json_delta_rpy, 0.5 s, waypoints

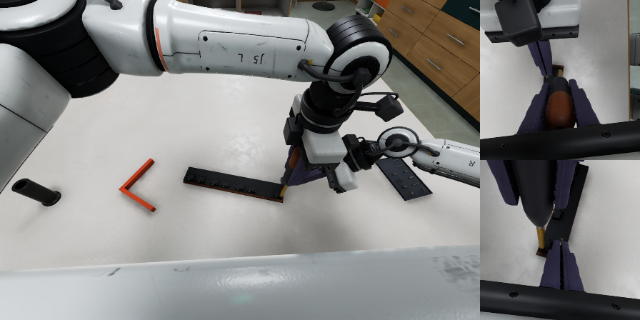R 374 -150 55, 6 70 -71, 100 -9 0, 2. L 342 -135 162, 1 0 -100, -100 0 -1, 32. Base. Camera 141 -3 523, 56 -3 -83, -5 -100 0

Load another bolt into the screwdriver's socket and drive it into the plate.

{"right": {"position": {"x": 2.1, "y": 14.6, "z": -27.8}, "rotation": {"roll": 0.2, "pitch": 0.0, "yaw": 0.0}, "grip": 0.00}, "left": {"position": {"x": 0.0, "y": 0.0, "z": -0.9}, "rotation": {"roll": 0.0, "pitch": 0.1, "yaw": 0.0}, "grip": 0.17}, "base": {"forward": 0.0, "left": -0.1, "turn_left": 0.0}}
